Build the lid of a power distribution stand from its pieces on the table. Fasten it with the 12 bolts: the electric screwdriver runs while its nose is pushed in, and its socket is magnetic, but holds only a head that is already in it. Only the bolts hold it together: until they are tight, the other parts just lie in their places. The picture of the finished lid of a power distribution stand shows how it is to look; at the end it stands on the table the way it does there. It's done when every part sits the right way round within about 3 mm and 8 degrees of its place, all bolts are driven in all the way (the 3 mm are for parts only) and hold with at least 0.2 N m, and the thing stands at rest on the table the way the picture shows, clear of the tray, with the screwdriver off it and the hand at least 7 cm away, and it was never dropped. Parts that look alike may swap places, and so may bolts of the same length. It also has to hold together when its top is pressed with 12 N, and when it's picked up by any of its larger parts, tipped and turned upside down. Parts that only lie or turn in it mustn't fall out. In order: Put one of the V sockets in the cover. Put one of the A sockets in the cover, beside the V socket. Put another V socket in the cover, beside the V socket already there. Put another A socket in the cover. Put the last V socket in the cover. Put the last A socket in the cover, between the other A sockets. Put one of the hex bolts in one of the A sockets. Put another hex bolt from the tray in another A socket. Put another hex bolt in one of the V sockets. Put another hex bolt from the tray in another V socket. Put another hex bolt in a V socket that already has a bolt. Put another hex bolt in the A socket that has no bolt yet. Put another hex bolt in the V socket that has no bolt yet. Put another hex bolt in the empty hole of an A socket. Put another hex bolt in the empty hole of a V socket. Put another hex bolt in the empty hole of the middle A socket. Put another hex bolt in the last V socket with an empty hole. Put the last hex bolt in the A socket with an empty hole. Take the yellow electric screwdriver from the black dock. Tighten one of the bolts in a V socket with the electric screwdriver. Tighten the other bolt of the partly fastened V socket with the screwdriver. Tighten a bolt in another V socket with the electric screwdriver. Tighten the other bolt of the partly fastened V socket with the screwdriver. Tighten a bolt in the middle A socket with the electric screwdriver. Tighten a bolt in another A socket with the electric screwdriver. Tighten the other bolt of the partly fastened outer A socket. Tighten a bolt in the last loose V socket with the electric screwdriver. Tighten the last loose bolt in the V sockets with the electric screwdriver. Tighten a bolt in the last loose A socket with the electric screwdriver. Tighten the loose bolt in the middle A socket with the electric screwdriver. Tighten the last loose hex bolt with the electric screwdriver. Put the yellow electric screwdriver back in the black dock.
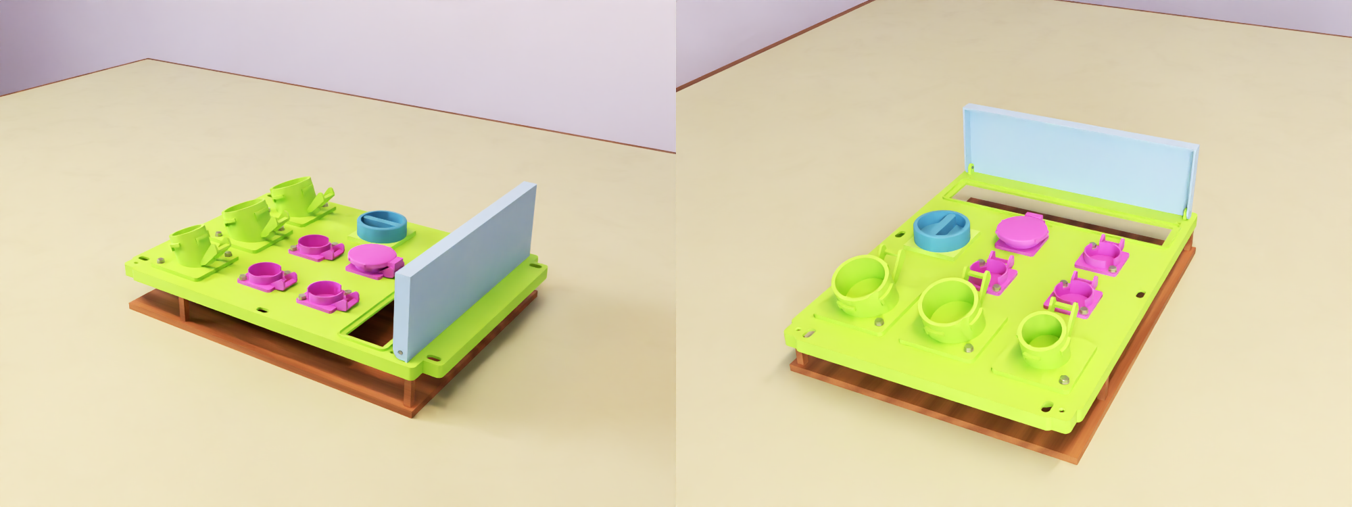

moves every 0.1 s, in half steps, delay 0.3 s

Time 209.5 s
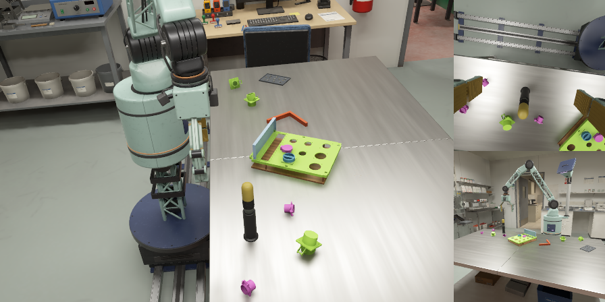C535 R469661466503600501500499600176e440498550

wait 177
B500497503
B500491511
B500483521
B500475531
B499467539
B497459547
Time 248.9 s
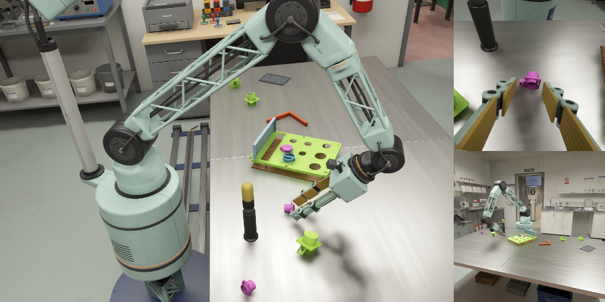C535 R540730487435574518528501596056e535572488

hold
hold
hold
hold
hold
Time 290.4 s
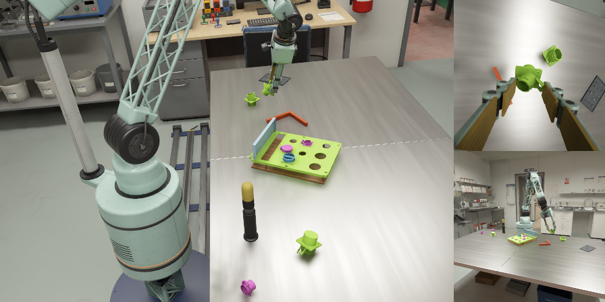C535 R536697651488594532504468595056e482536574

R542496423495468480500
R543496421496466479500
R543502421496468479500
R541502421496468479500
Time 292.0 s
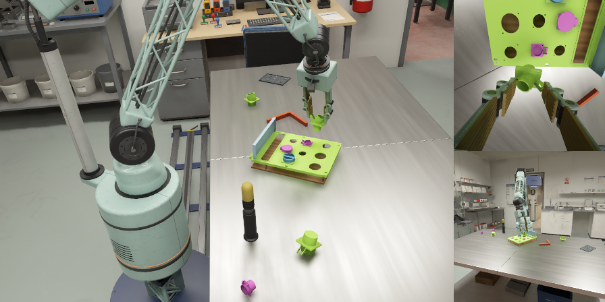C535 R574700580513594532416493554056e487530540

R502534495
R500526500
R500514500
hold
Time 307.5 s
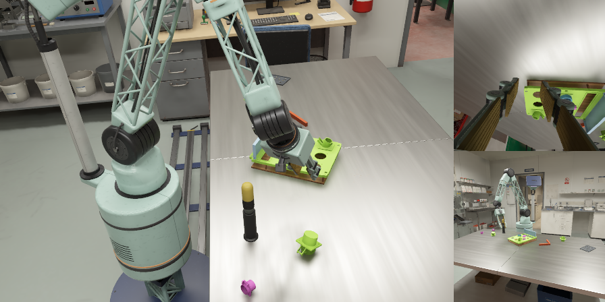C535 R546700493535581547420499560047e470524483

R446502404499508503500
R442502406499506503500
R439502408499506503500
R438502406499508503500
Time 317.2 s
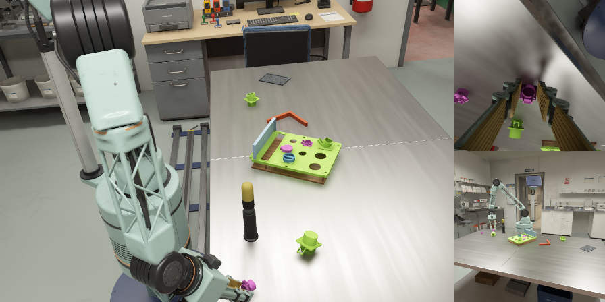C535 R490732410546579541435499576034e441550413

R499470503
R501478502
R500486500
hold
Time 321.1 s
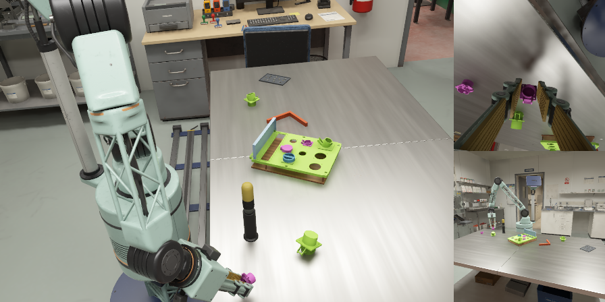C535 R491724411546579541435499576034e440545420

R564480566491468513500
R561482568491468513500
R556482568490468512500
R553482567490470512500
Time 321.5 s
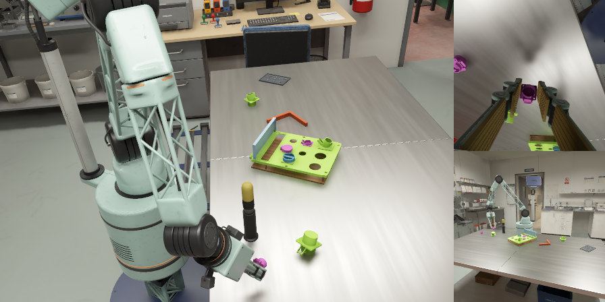C535 R502720420532584544423497563034e452540432

R547484568489470510500
R543488568487470511500
R541490569486470512500
R542488571485470510500
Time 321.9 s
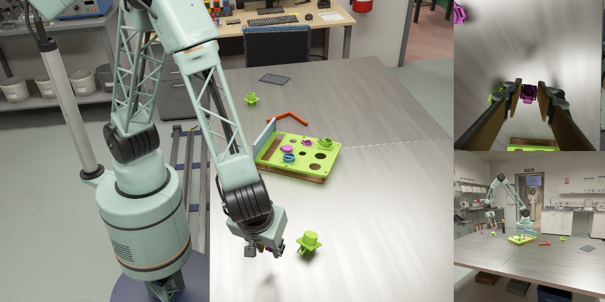C535 R514716435513590542411492545034e466535448

R540486572484472508500
R538486573483472506500
R537488571483472506500
R536490569482472504500
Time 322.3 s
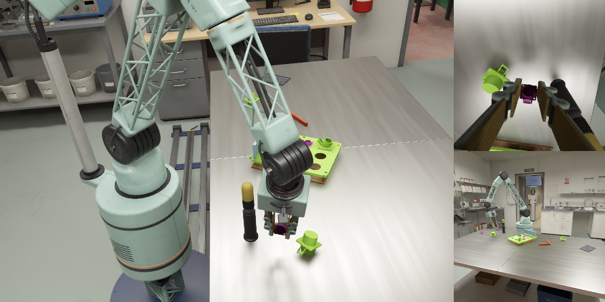C535 R523714449497594533404488525034e476532465

R536492569482474504500
R534492573481474503500
R532490573482474500500
R528490575481472498500
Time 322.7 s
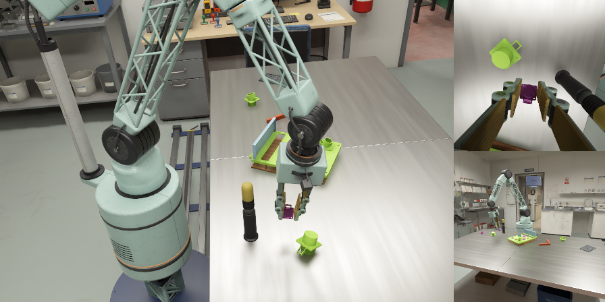C535 R531711464486598517401485506034e482530483

R528490575483472497500
R530492579480472496500
R530492579481472494500
R532494582480470492500
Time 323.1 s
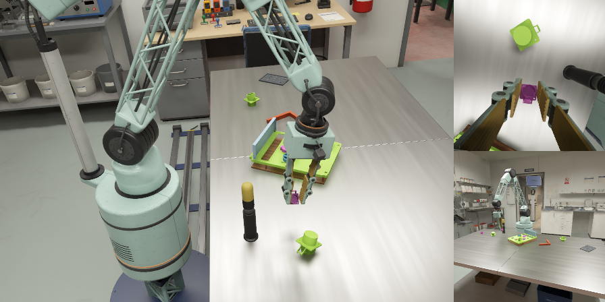C535 R538709479483599499402483489034e485528500

R529492581482470491500
R527494587484470490500
R522496590485470487500
R521498597488470486500
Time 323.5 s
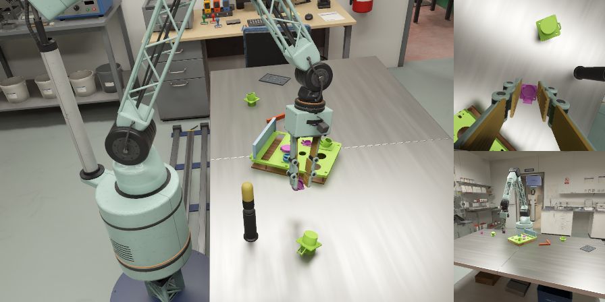C535 R545707496488597481406483472034e486527517

R519498602490468485500
R518498607492468484500
R512500610494468483500
R508500610496468482500
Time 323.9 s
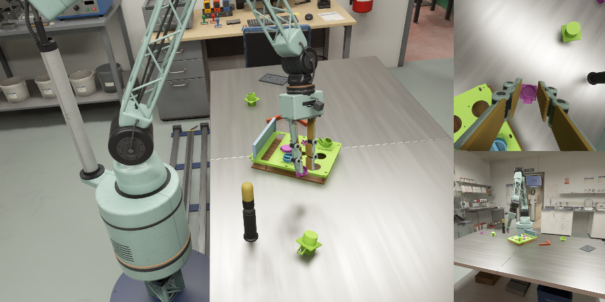C535 R550706515502594467412485454034e484527533

R504500612499470485500
R501502611502470486500
R498502608503472487500
R496506609505472488500
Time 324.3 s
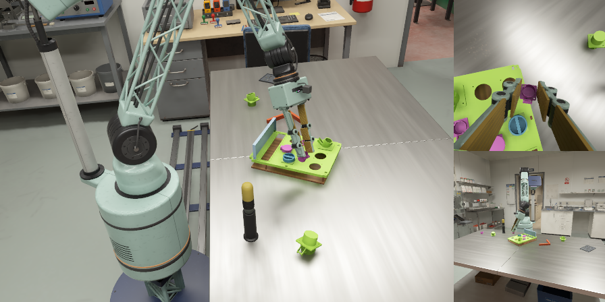C535 R554705539521590462424491436034e479527549

R493508608506472490500
R489512604505474493500
R483516596506478495500
R484524571505482497500
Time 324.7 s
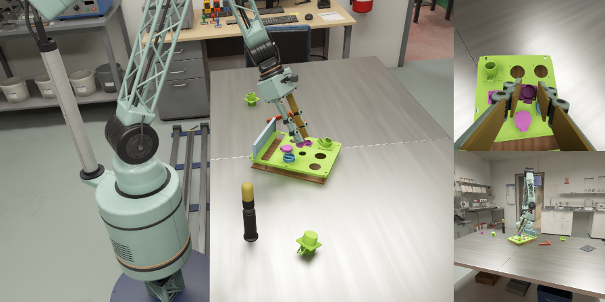C535 R553705562537587467438497422034e474528561

R488534539
R495534513
R499528503503498501500
R501518497
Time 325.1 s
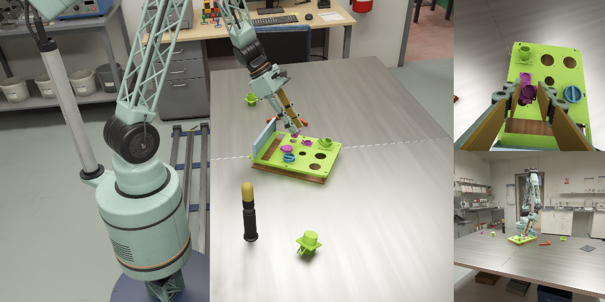C535 R550709582546585475451501413034e472530572

R502508499
hold
hold
R500500500498500501500
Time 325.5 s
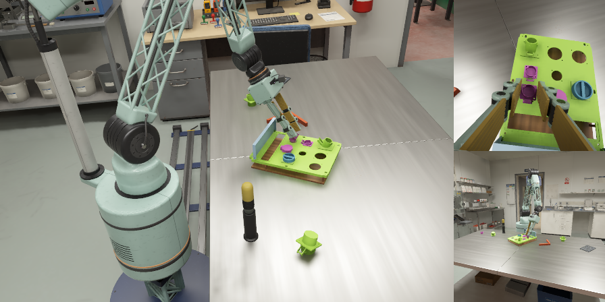C535 R550715584546586477453502412034e475533576

hold
hold
hold
hold
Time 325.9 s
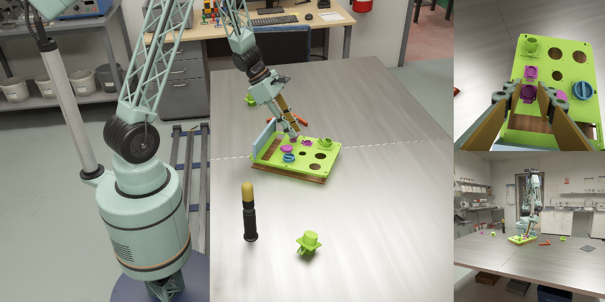C535 R550715584546586477453502412034e475534576

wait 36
R500502500
R500504500
R502506499
hold
R502504499
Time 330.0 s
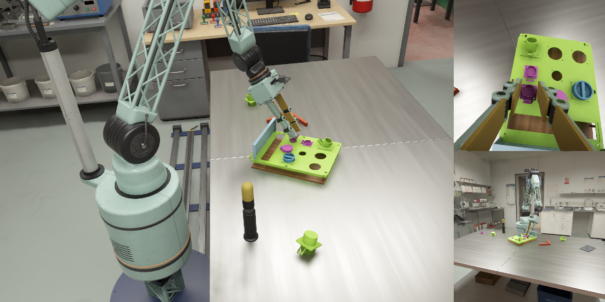C535 R550715584546586477453501412034e475534576

R501502497
R501504497
R501502497
R502502499
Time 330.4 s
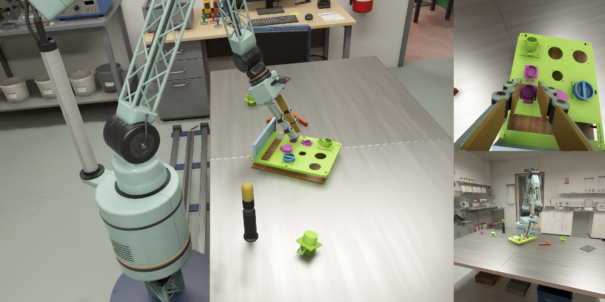C535 R550716584546586477453501412034e476534576

R502502499499500498500
R500504500497500495500
R498504501496500491500
R496502502492500488500
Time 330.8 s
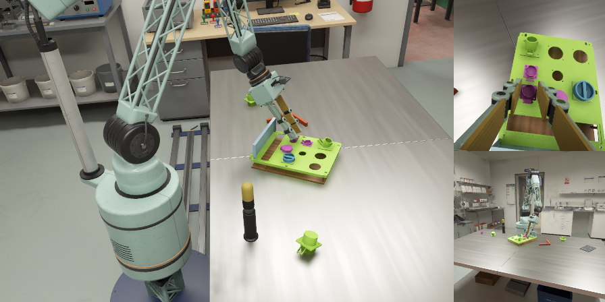C535 R550716584545586477453502412034e477534576

R496502502492500488500
R495504503494502487500
R495504503495502489500
R495506503493500490500
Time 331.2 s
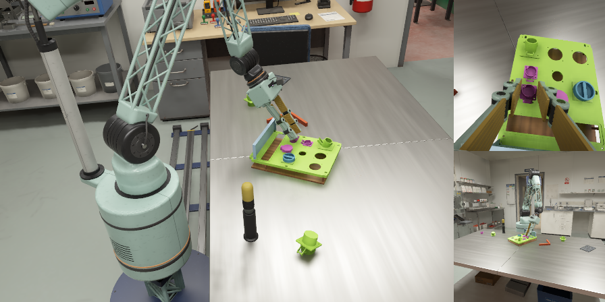C535 R550716584550583475453502412034e477536580

R495506503493500490500
R495506503496500491500
R496508500497500495500
R497508499
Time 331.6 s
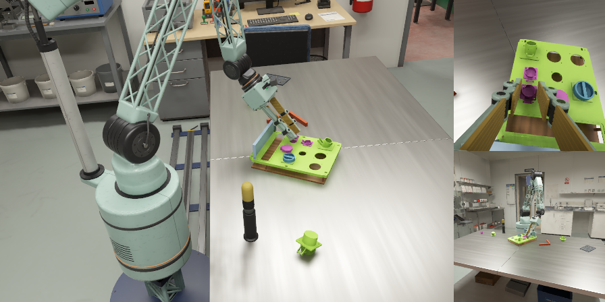C535 R549717584557577471453502412034e476540588

R497506499498502501500
R498506501
R498508501
R499508498
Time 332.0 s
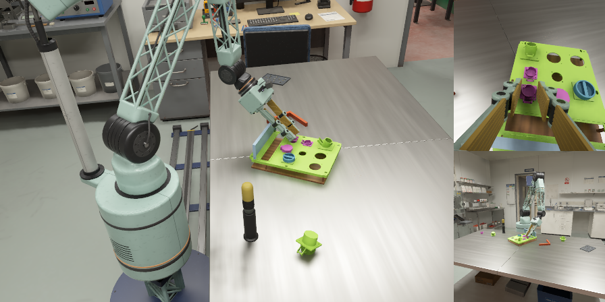C535 R548718585562572470454503411034e477543593

R499508498
R499506498
R500506500
R500506500500500500500
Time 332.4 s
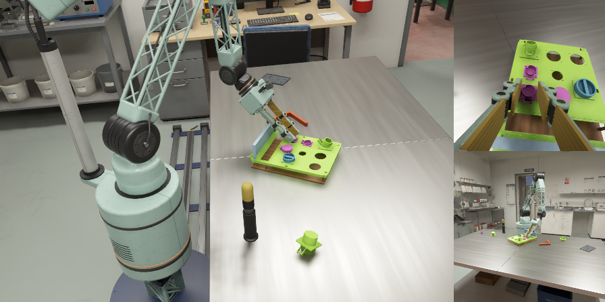C535 R548720585561573469453502412034e478545595

hold
hold
R500502500
hold
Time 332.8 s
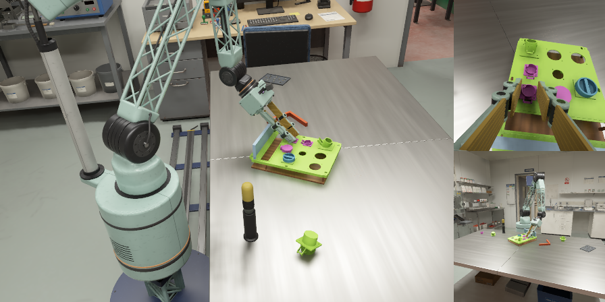C535 R548721585561573469453502412034e479546596

hold
hold
hold
hold
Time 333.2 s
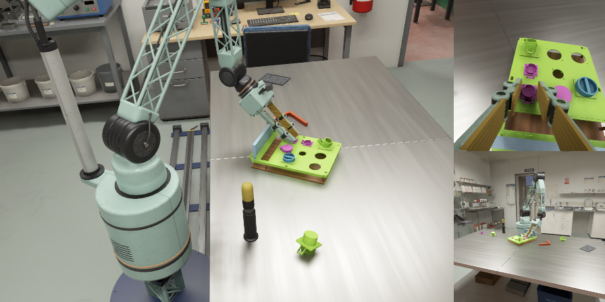C535 R548721585562572469453502412034e479546596

hold
hold
hold
hold
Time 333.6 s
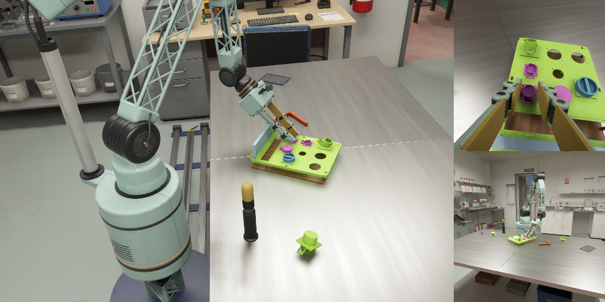C535 R548721585561572469453502412034e479546596

hold
hold
hold
hold
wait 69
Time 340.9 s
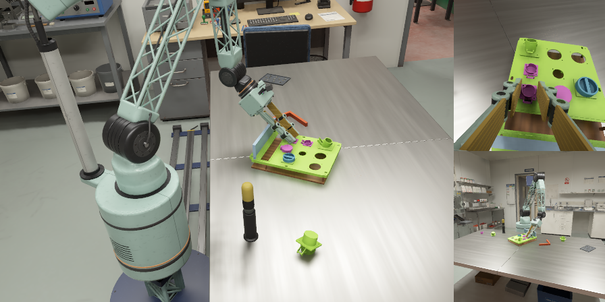C535 R548721585561573469453502412034e479546596

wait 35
R500500500500500500514
R500500500500500500505
hold
hold
hold
hold
R500498500
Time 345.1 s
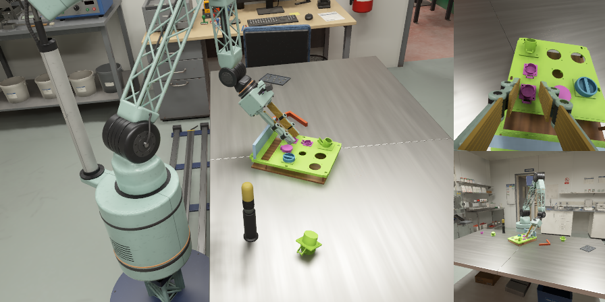C535 R548721585561573469453502412039e479546596

R496492502
R493482504
R490472507
R486460512501500502519
R477446525502504504500
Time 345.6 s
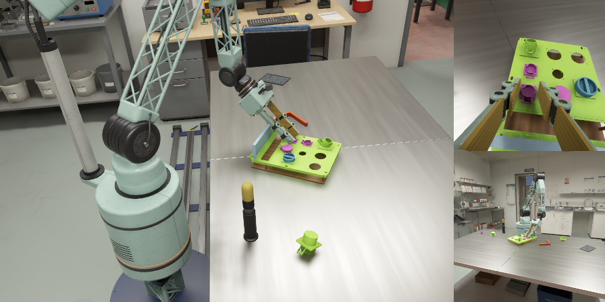C535 R547721585561573469453502412039e478545596

R469434542503506505500
R467432563504508507500
R467436577505510506500
R468446588506512508500
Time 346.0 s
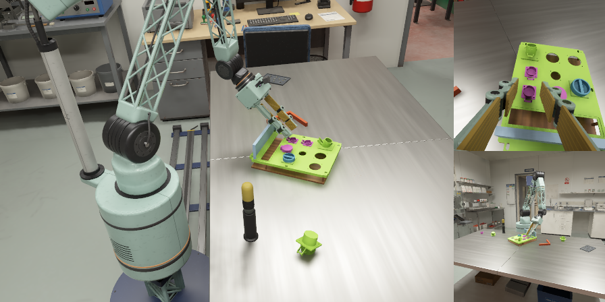C535 R544712588561573469452503412056e470539591

R468456592506512508500
R466464597507512510500
R464468603507514510500
R466474606508514512500
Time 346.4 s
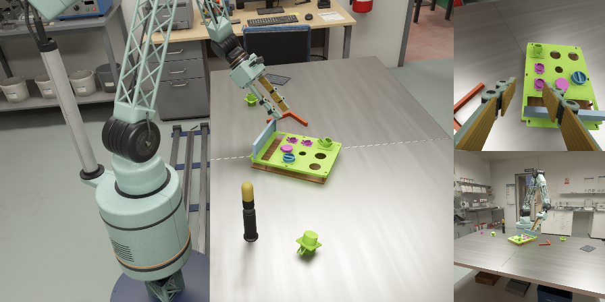C535 R537699603555577468447504415058e457531586

R465480609508514512500
R465480605508512512500
R467484604510512511500
R467488604510512511500
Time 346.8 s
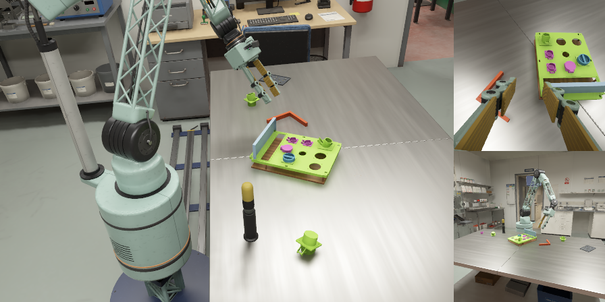C535 R530692624547582467438504421058e451531590

R466496606509512509500
R464500607509514509500
R466504606509512509500
R467506605510512511500
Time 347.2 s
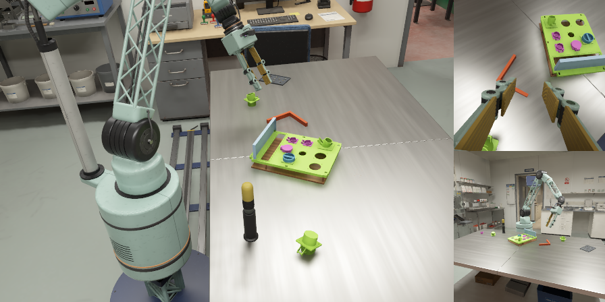C535 R523688645538587468431503428058e449534598

R467512605509510509500
R471520604507510510500
R472528597506508508500
R484542575507508505500
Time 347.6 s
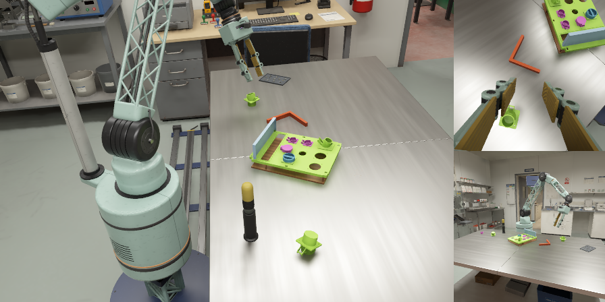C535 R515688667529590469424502435058e449541609

R488552548506506504500
R497548521506502504500
R501534506
R502516499
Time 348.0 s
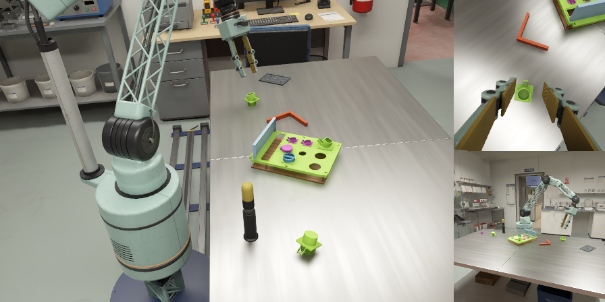C535 R510693686523593470420500440058e450552621

hold
hold
hold
hold
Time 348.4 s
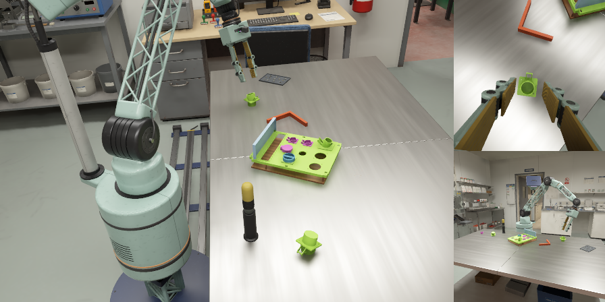C535 R510700689521593471419500441058e452555625

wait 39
R500504500
R502510499
R503522496
R502530495
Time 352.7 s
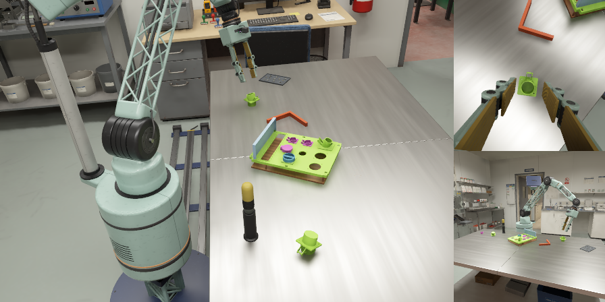C535 R510700689521594472420500441058e452555624

R504536494
R505538493
R505538493
R506536495
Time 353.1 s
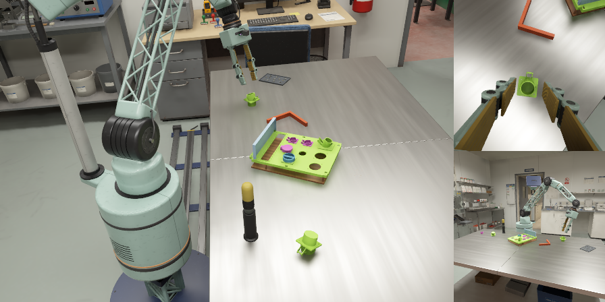C535 R510704688521594472419500441058e453556626

R507532496
R506530495
R504528496
R503526496
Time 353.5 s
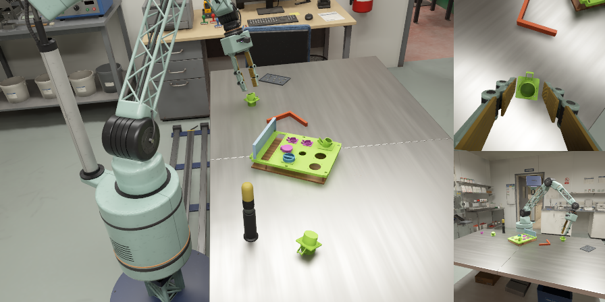C535 R511712687521594472419500441058e455560628

R503522496
R501516497
R501512497
R501508497
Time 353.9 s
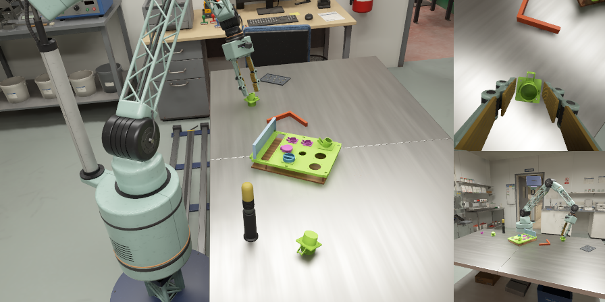C535 R512718686521594472419500441058e456562630

R502504499
hold
hold
hold
